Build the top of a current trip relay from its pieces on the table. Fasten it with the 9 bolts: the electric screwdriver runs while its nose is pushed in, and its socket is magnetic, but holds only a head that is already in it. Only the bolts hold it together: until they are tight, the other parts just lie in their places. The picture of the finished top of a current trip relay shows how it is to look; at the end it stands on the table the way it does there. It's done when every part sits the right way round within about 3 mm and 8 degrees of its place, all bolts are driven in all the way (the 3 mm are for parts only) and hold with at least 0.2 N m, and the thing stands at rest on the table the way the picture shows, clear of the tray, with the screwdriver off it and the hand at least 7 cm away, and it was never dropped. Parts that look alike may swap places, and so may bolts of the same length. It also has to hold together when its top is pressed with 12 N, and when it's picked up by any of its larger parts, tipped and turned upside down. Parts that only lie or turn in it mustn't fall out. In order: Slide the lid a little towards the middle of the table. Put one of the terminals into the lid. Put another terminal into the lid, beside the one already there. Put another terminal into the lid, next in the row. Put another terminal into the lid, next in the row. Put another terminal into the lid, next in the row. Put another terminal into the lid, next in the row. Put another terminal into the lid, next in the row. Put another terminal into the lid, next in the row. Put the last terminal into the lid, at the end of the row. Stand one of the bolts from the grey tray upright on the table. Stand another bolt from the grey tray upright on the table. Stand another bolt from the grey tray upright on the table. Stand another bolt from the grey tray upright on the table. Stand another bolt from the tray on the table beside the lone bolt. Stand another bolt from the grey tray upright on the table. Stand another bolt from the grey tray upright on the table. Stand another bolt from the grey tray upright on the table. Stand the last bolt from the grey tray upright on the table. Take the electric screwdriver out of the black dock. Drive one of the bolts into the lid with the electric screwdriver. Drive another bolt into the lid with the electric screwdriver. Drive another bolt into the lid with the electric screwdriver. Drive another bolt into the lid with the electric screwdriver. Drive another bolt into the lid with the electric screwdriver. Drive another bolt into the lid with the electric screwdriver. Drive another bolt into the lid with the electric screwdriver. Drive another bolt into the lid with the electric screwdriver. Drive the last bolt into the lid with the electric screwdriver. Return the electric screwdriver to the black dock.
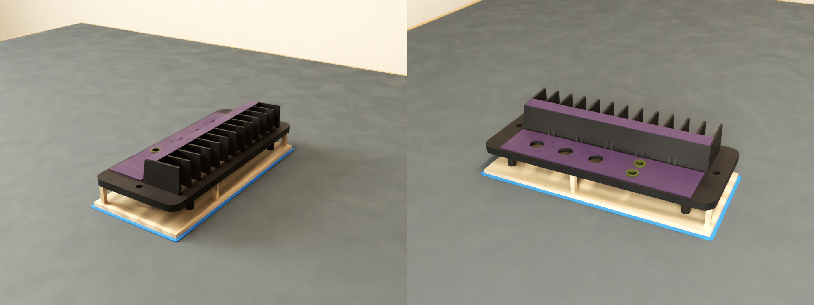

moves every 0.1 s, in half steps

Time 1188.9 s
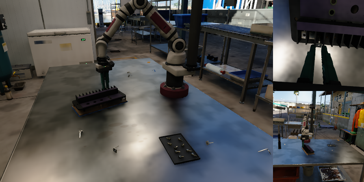C523 R452604504499600502416500445013

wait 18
R500502500
R500506500
hold
hold
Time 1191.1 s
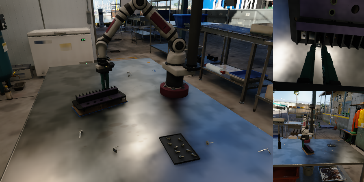C523 R452605504499600502416500445013

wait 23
R500502498
R500504496
hold
R502502498
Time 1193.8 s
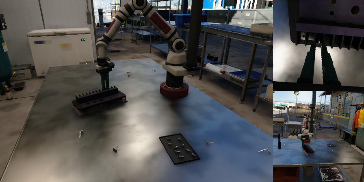C523 R452605503499600502416500445013

R502504498
hold
hold
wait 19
R500500500500500500506
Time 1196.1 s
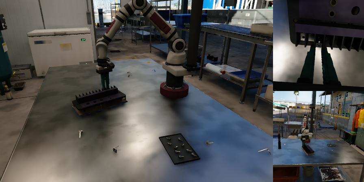C523 R452606503499600502416500445013

hold
hold
hold
hold
R498502502
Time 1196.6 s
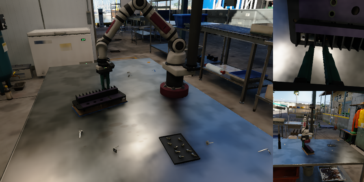C523 R452606503499600502416500445019

R496506504
R498506504
R498506506498500500500
R496506506
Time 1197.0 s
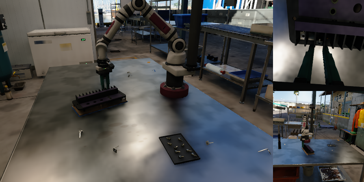C523 R451607504499600501416500445019

R496504504498500498500
R496504504
R494504506
R496504504
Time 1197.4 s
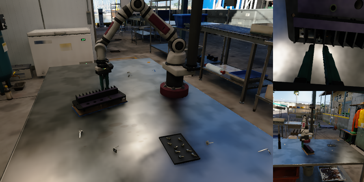C523 R450608505500600501416500445019

hold
hold
R500500500500500500497
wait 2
R500500500500500500497
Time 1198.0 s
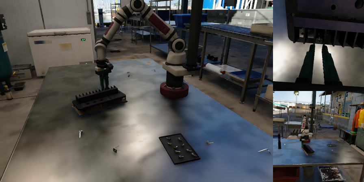C523 R450608505500600501416500445016

R500500500500500500497
hold
R502500500500500500497
hold
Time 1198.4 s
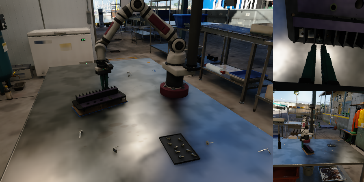C523 R450608505500600501416500445010

R500500500500500500497
hold
R500500500500500500504
R502500498
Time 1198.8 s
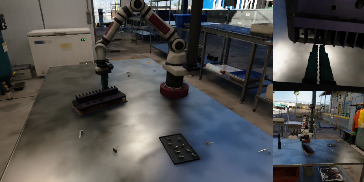C523 R450608505500600501416500445003

hold
R502500496
R502500496
R502500496
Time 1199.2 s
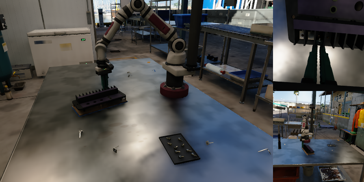C523 R451608505500600501416500445005

R502500496
R504502496
R504502496
R504502496
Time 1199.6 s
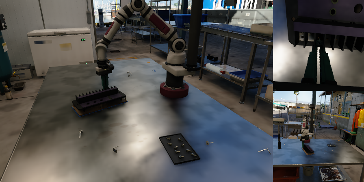C523 R452608504500600501416500445005

R504502496
hold
hold
R500500500
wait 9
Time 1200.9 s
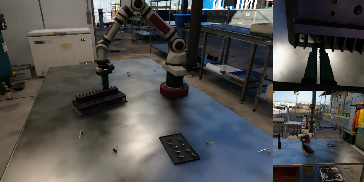C523 R452609503500600501416500445005

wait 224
R498494502
R496488502
R492478502
R488470502500500500516
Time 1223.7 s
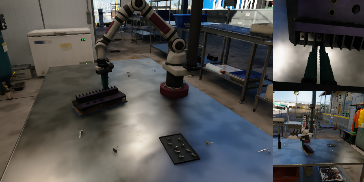C523 R451606504500600501416500445005

R478460495
R467454485498502500500
R459454466496506502500
R458456446494510502500
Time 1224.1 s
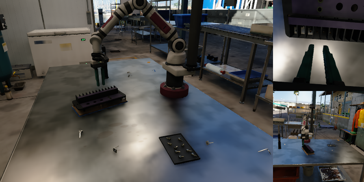C523 R445597500500600499415499447021

R463466425494514502500
R471482411492516502500
R476494403488518500500
R482504399488518500500
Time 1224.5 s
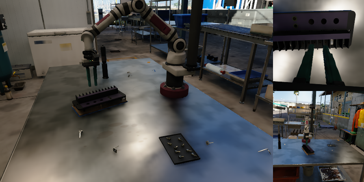C523 R438592482499600494410496457021

R486510396488516500500
R488512398486516501500
R492516398484518501500
R496520396484518499500
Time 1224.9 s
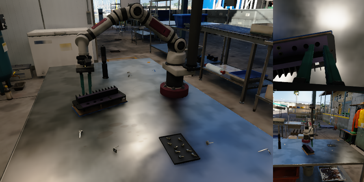C523 R435593464498599488406494467021

R500524394484516497500
R502526396484516495500
R504528400484516495500
R506528404484514495500
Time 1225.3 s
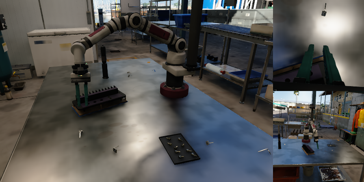C523 R436599439500597477402496482021

R507526414486512495500
R505526424486510495500
R504528440488508494500
R502528458490506496500
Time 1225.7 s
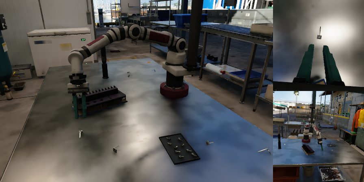C523 R437605423503595469401499489021

R501528472494504498500
R499526484496504498500
R498522492
R500520498
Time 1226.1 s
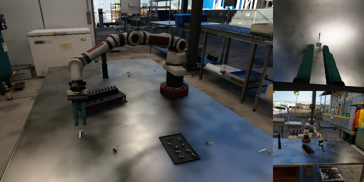C523 R437611419504594466400501492021

R500514498
R498510500
R498506500
hold
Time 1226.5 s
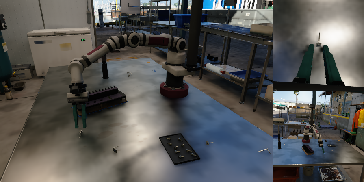C523 R437613419503594466400501492021

hold
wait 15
R500502500
R500504500
R500508502
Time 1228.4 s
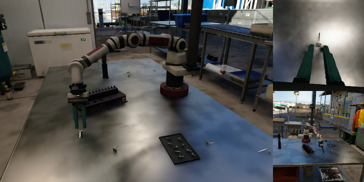C523 R437613419503594466400501492021

R500512502
R500514502
R500512502
R500512500
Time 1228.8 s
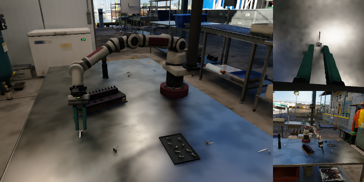C523 R437616420503594466400500492021

R500510500
R500508500
R500506500
hold
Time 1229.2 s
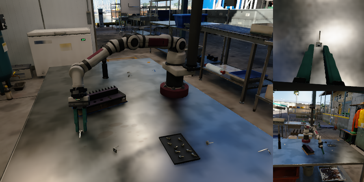C523 R437618420503594466400500492020

hold
hold
hold
hold
hold
hold
hold
hold
hold
hold
hold
hold
hold
hold
hold
hold
hold
hold
R500504498
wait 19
R502504496
hold
hold
hold
hold
hold
hold
hold
hold
hold
hold
hold
hold
hold
hold
hold
hold
hold
hold
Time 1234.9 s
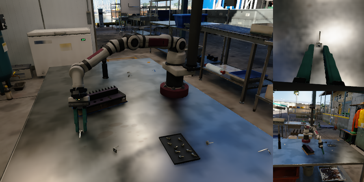C523 R437618420503594466400500492021

R500504498498500500497
hold
hold
R500506498500500500497
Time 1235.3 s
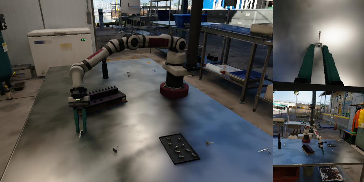C523 R437618420503594465400500492018

R500506498500500500497
hold
R502504498500500500497
hold
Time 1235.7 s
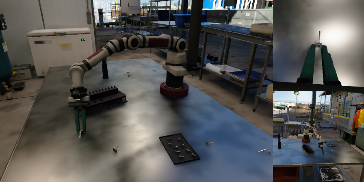C523 R437618419503594466400500492013

R502504498500500500497
hold
R500504498498500500497
hold
R500506498500500500500
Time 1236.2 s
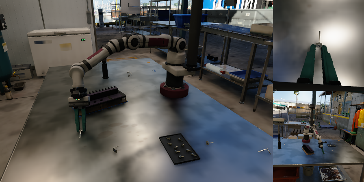C523 R437618419503594465400500492013

R500506498500500500497
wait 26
R500504498
R500500498
R500494500
R500480504
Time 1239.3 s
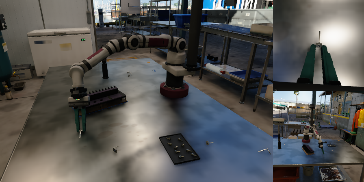C523 R437617419503594465400500492013

R500468512502498502500
R503466532504496504500
R504468552508492506500
R505468574510490506500
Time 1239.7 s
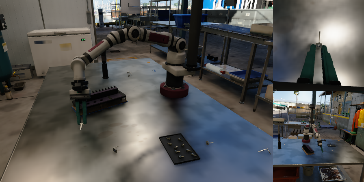C523 R438610426501595468401497489013

R507470590512488508500
R512472600514486507500
R514472606516484507500
R512474606518482505500
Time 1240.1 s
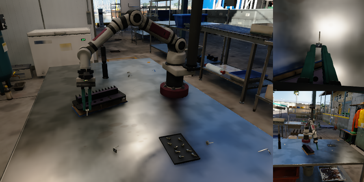C523 R440604446497597476403492479013

R510474602518482503500
R510474604518484503500
R512474610518482501500
R512478612516482501500
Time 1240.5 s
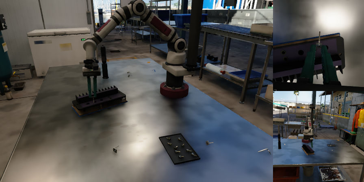C523 R442599465496599485406492468013

R512480612516482501500
R512482608516482499500
R512484602516482497500
R512490592516482497500
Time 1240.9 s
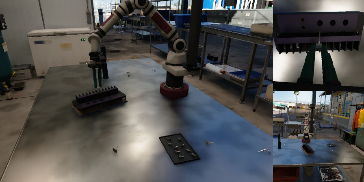C523 R445594490497600495412495453013

R509496580514484497500
R506512556510490498500
R505526530506494498500
R504530512
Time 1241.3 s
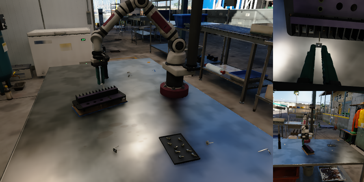C523 R446596502498600501416499445013

R504526504
R502522500
R502518498
R502514498
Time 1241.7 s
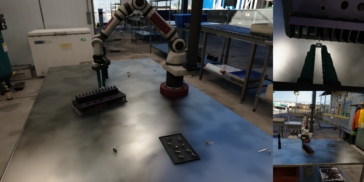C523 R447601503498600502416500445013

R502510498
R500506498
R500506498
R500504500
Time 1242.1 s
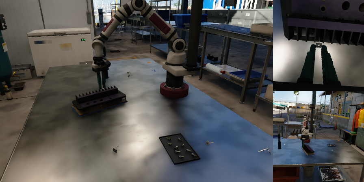C523 R447603502498600502416500445013

hold
R500502500
R500502500
hold
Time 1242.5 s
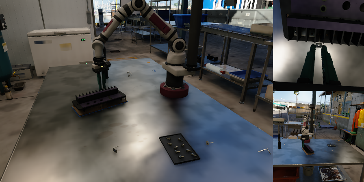C523 R447604502498600502416500445013

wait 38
R502502498
R502502496
R504502494
R504502494
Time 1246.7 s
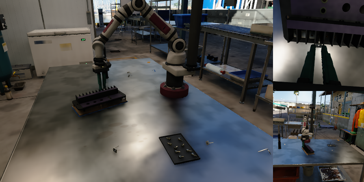C523 R448604501498600502416500445013

hold
hold
R500500500
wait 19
R500502500
R500504500
hold
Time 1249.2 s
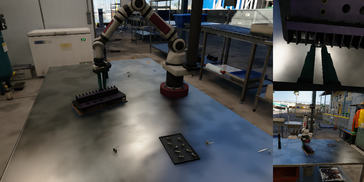C523 R448605501498600502416500445013

hold
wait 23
R502502498
R502504498
hold
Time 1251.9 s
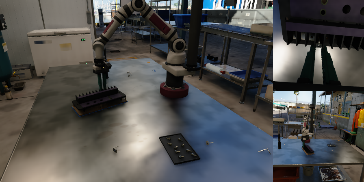C523 R448605501498600502416500445013

R502502498
R502502498
hold
hold
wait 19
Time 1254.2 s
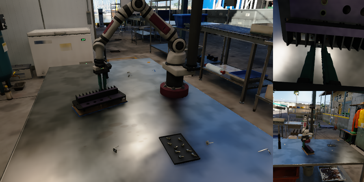C523 R448605501498600502416500445013

R500500500500500500506
hold
hold
hold
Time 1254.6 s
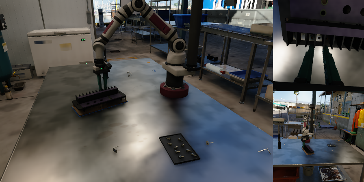C523 R448605501498600502416500445019

R500502500
R498504502
R498506504498500498500
R496506506
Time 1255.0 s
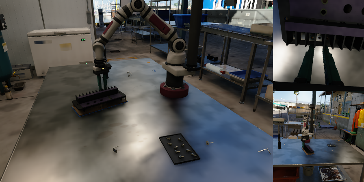C523 R448606501499600501416500445019

R494504506
R494504506
R496506506498500500500
R496508506498500498500
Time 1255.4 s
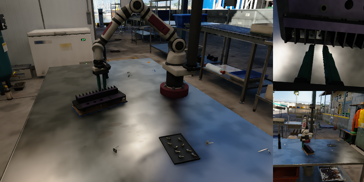C523 R447608503499600500416500445019

R496506504
hold
hold
R498500500500500500497
hold
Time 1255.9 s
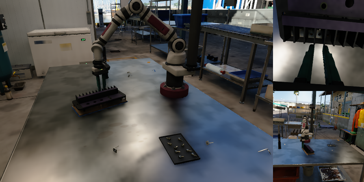C523 R446608503500600500416501445016

hold
R500500500500500500497
hold
R500500500500500500497
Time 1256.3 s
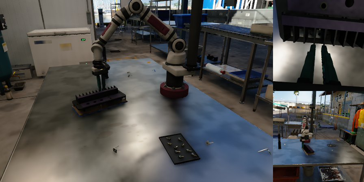C523 R446608503500600500416501445013

hold
R500500500500500500497
hold
R500500500500500500504
hold
R502500498
